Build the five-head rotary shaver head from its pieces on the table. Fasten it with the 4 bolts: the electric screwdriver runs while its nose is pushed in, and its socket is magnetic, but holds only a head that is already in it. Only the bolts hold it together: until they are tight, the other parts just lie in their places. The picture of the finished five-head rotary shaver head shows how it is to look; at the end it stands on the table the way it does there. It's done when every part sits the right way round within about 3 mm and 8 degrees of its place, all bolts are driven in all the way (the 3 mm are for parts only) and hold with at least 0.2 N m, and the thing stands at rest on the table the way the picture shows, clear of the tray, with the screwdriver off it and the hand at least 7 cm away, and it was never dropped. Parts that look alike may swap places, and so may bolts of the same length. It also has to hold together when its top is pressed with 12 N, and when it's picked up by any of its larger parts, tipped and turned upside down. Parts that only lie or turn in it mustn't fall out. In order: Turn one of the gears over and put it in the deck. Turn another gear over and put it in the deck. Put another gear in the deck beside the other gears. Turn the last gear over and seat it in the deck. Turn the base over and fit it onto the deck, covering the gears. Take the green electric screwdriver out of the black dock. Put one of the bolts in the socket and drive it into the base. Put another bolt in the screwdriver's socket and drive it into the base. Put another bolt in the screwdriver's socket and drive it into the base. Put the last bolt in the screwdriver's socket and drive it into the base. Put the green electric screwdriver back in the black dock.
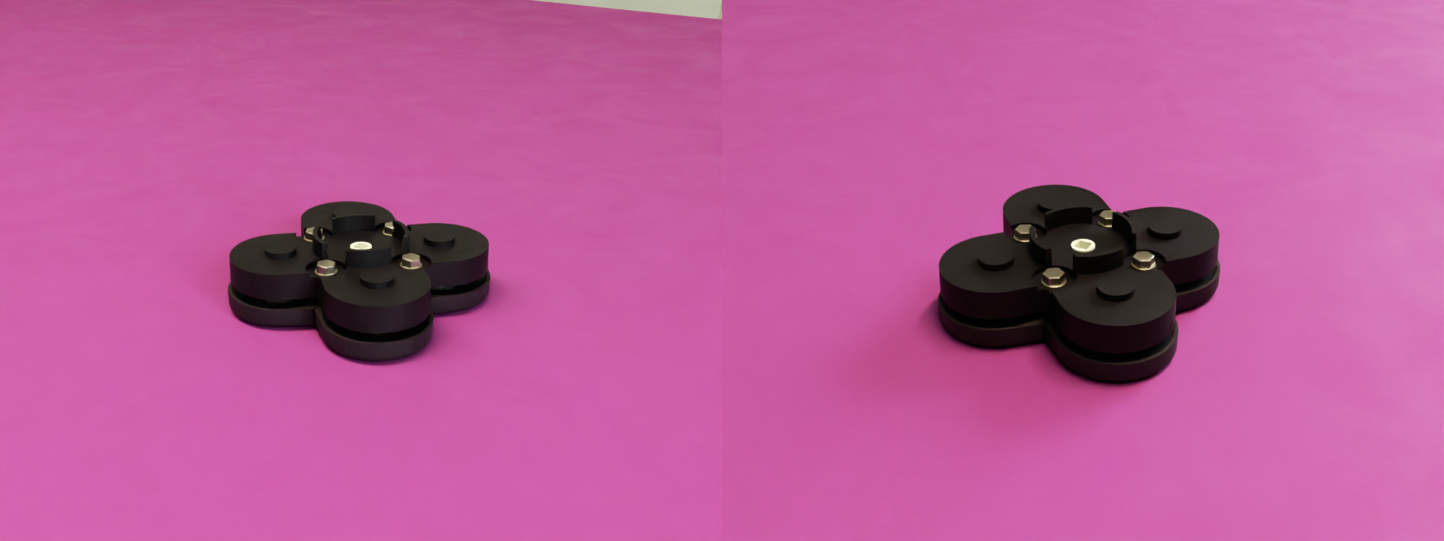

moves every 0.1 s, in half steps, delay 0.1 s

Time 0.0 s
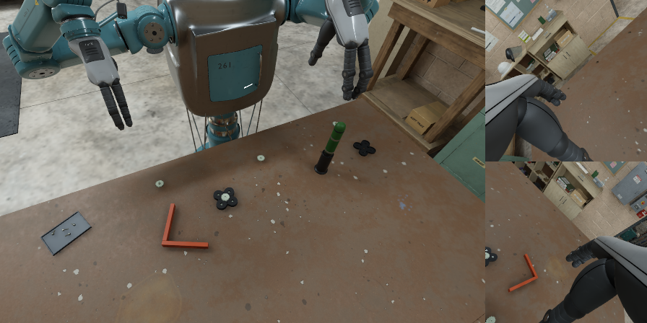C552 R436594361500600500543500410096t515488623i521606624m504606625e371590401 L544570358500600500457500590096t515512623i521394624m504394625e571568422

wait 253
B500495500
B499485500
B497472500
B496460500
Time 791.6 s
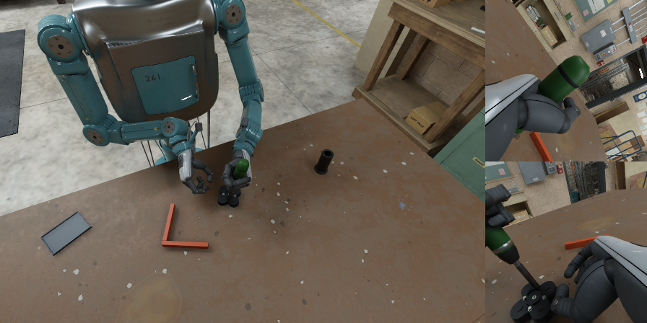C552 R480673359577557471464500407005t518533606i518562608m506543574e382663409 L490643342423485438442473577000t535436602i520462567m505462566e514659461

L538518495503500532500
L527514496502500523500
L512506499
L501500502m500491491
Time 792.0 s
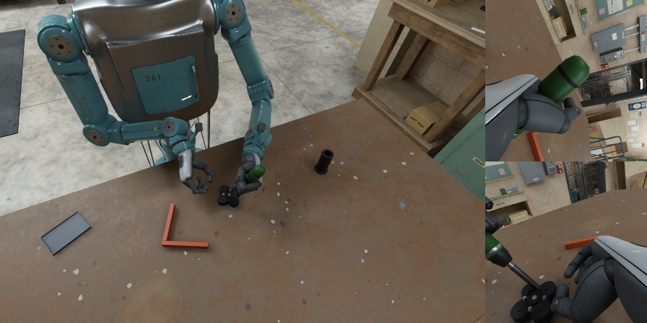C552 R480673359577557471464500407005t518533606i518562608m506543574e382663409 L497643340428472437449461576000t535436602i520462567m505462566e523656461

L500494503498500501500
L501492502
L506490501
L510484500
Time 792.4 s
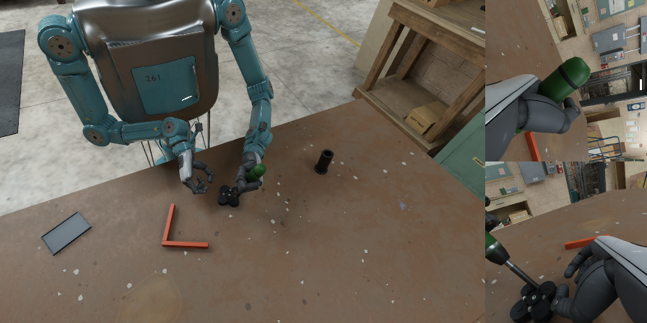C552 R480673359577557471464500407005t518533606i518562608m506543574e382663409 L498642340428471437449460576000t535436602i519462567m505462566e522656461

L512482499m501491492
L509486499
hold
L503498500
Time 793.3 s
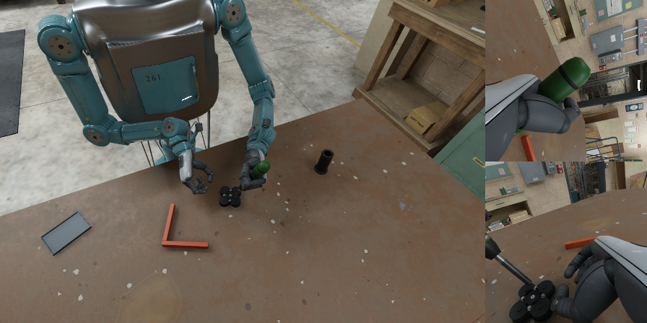C552 R480673359577557471464500407005t518533606i518562608m506543574e382663409 L500638340428471437449461577000t535436602i520462567m505462566e524655461

hold
hold
hold
hold
hold
Li501492491
hold
hold
hold
hold
hold
hold
hold
hold
hold
Li502492491
hold
hold
hold
hold
hold
hold
hold
hold
hold
hold
hold
Li501492490
hold
hold
hold
hold
hold
Li501492491
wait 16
Li502492491
hold
hold
hold
hold
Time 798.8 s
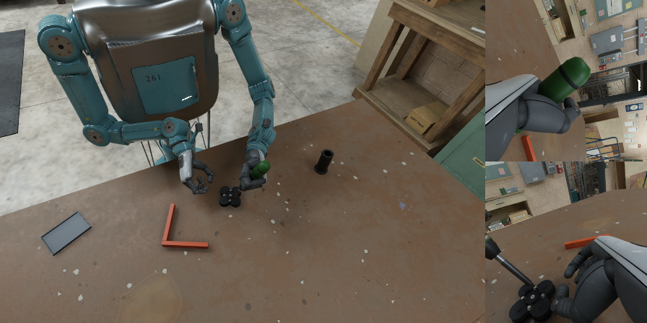C552 R480673359577557471464500407005t518533606i518562608m506543574e382663409 L500639340428471437449461577000t535436602i520462567m505462566e524655461

hold
hold
hold
hold
hold
Li501492491
hold
hold
hold
hold
hold
hold
hold
hold
hold
hold
hold
Li501492490
hold
hold
hold
hold
hold
hold
hold
hold
hold
hold
hold
hold
hold
hold
Li502492491
hold
hold
hold
hold
hold
Li501492491
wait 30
Li501492490
hold
hold
hold
hold
hold
hold
hold
hold
hold
hold
hold
hold
hold
hold
Li502492491
hold
Lm501491491
hold
hold
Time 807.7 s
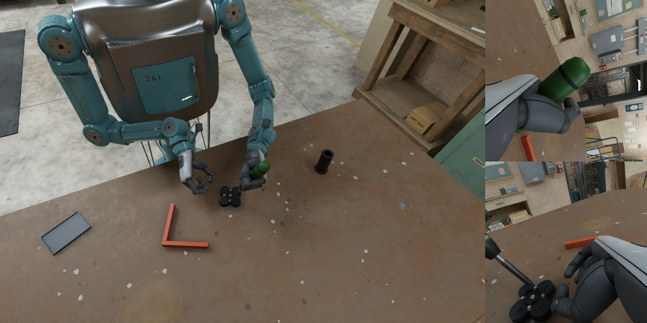C552 R480673359577557471464500407005t518533606i518562608m506543574e382663409 L500639340428471437449461577000t535436602i520462567m506462566e524655461

Li501492491
hold
Lm500491492
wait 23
Lm500491492
hold
hold
hold
hold
Li501492491
hold
hold
R498498501 L500498500
R480484507 L499478498
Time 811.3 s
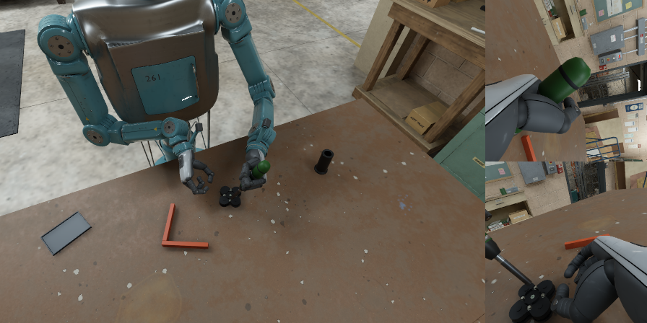C552 R480673359577557471464500407005t518533606i518562608m506543574e382663409 L500639340428471437449461577000t535436602i520462567m505462566e524655461

R456468514 L500452500
R442460504 L509444506500498497500
R441462485e450494484 L526452513504492495500
R444466466 L549464522504482492500
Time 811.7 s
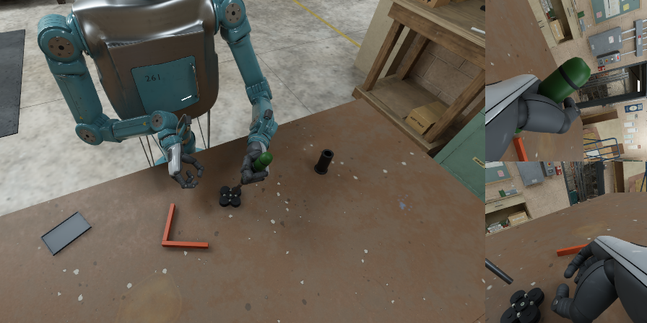C552 R471667360577557471464500407005t518533606i518562608m506543574e376663410 L502630341428471436448461576000t535436602i520462567m505462566e521656459

R444468451 L570474529504474488500
R444470449e451482461 L579480535505470487500
R447472449 L581480538505468487500
R463480465 L580482537505468487500
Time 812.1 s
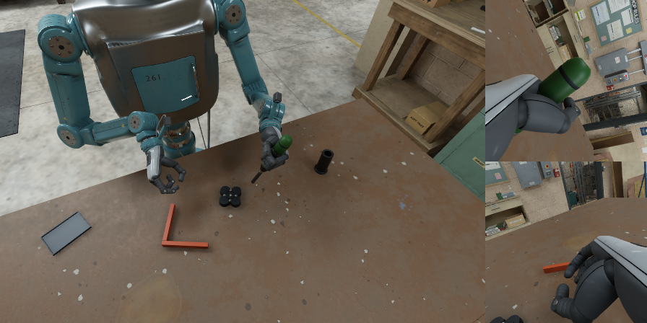C552 R459660350577557471465500406005t518533606i518562608m506543574e365660404 L517625347440479423431463563000t535436602i520462567m505462566e517658463

L580484537505468487500
L582486537505468487500
R500500500 L584484536506468484500
L583484535506468484500
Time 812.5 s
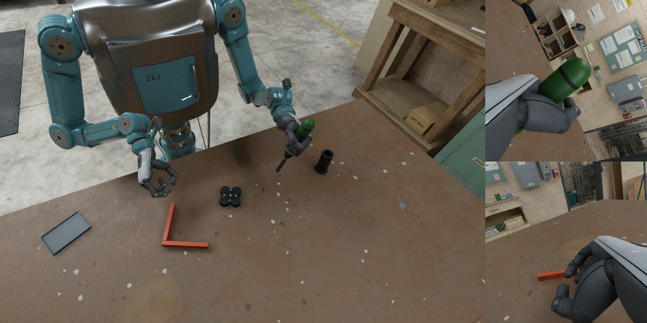C552 R455658347577557471465500406005t518533606i518562608m506543574e361658401 L536622355459487410415469543000t535436602i520462567m505462566e514660467

L581484536505468487500e501500502
L581486536505468487500
L581484536507468485500
L580484534507468485500
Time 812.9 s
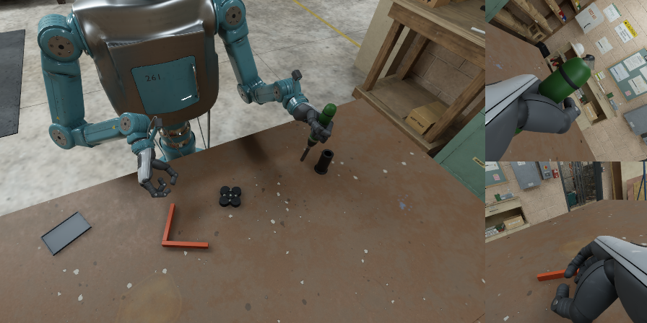C552 R455658347577557471464500407005t518533606i518562608m506543574e361658401 L554619362480494402405477521000t535436602i520462567m505462566e514660467

L580484534505468487500
L575490530505470487500
L566496527505474487500e502500489
L543516519504482492500m501491492
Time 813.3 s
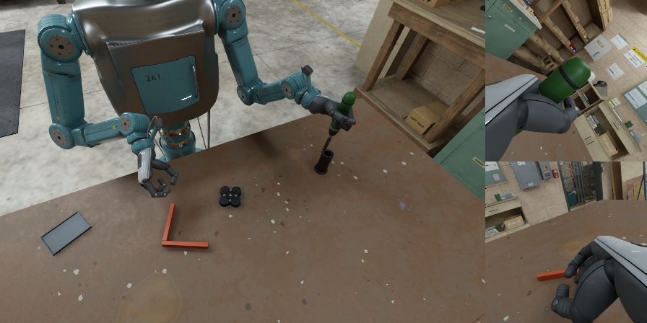C552 R455658347577557471464500407005t518533606i518562608m506543574e361658401 L572617369501498400401487499000t535436602i520462567m505462566e514659464

L520536511
L505532504
hold
hold
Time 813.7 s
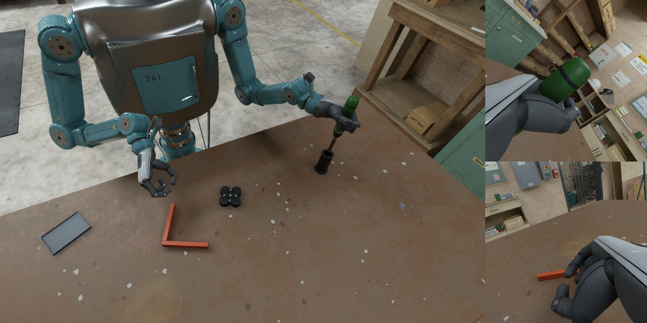C552 R455658347577557471464500407005t518533606i518562608m506543574e361658401 L576622371507499400401489493000t535436602i520462567m506462566e512660466

hold
hold
hold
Lm500491492
hold
hold
hold
hold
Li502492490
hold
hold
hold
hold
Li501492491
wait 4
L500502500
L498510501500500497500
L498518501502500496500
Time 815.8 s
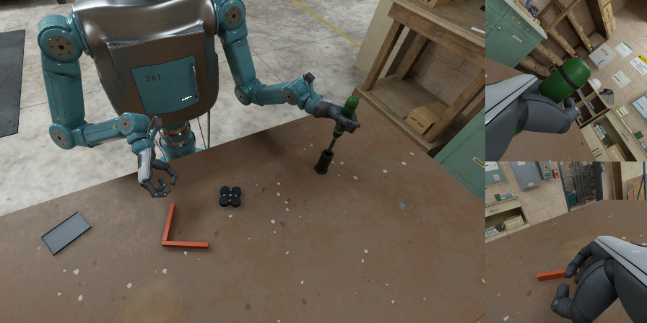C552 R455658347577557471464500407005t518533606i518562608m506543574e361658401 L576623371507499400401489493000t535436602i520462567m505462566e511660466

L498524501
L500526500
L500528500
L500528500
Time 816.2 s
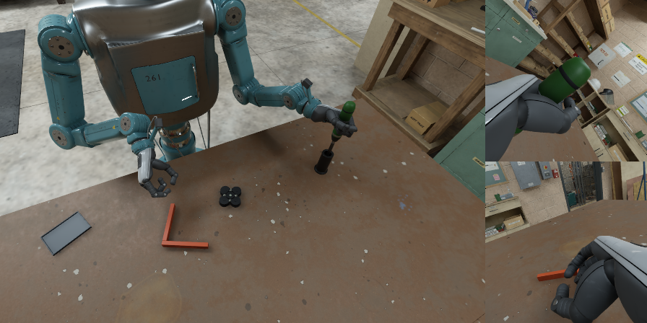C552 R455658347577557471464500407005t518533606i518562608m506543574e361658401 L576627371507499400401491493000t535436602i520462567m505462566e509661468

L500532500
L500538500
L498542501
L498542501
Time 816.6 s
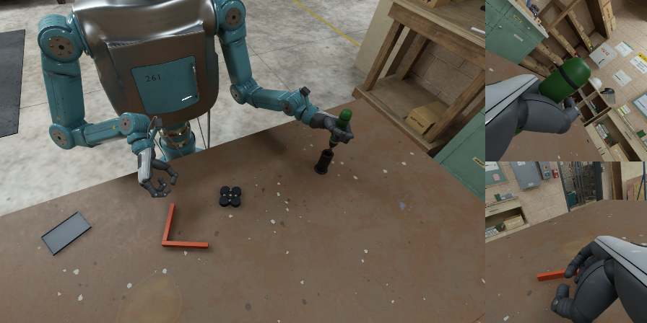C552 R455658347577557471464500407005t518533606i518562608m506543574e361658401 L576635371507499400401491493000t535436602i520462567m505462566e506662469

L500542500
L500538500
L500522500
hold
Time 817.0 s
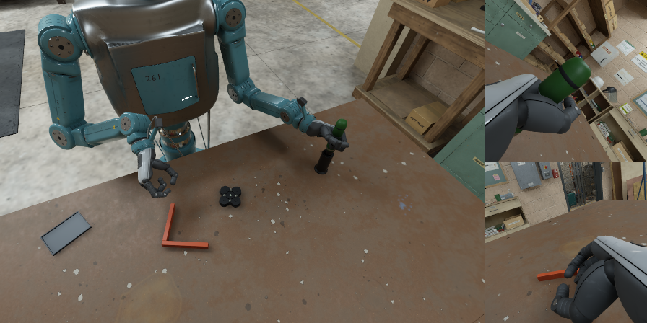C552 R455658347577557471464500407005t518533606i518562608m506543574e361658401 L576644371507499400401491493000t535436602i520462567m505462566e503662470

hold
hold
Le477502477
hold
